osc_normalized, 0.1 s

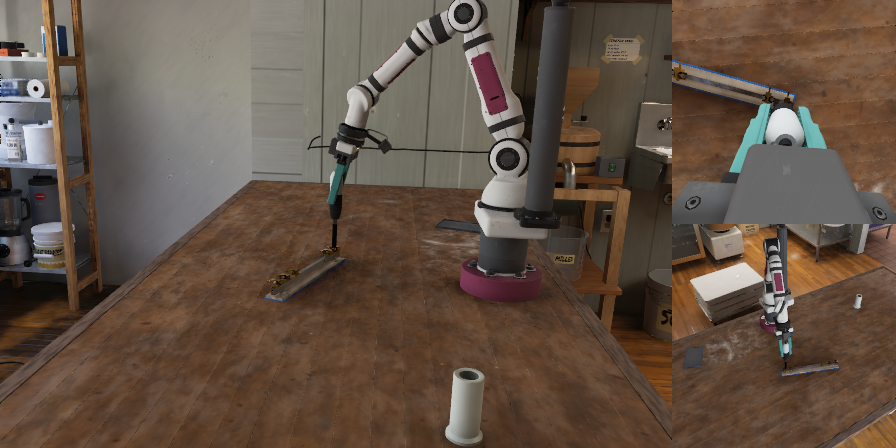R 379 -124 161, 25 -6 -97, -17 -99 2, 30. Camera 251 1308 470, 8 -96 -25, -100 -9 2

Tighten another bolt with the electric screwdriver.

[-0.002, -0.002, -0.010, 0.000, 0.000, 0.000, 0.50]
